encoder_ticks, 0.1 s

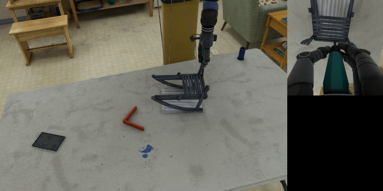R joints 106 30 -125 93 -64 13 -14, 828 -207 264, 0 -1 -100, -97 25 0, 18, tips 0 -24 176, 15 16 177, -15 18 178. Torso joints 839. Base. Camera 1867 -726 1038, -74 12 -66, 22 97 -7
3258,2385,628,3107,1324,2192,1892,18,0,-24,176,15,16,177,-15,18,178,839,0,0,2048

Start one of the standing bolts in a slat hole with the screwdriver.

3259,2389,624,3087,1321,2197,1875,3,0,-2,167,15,0,170,-15,1,171,839,0,0,2048
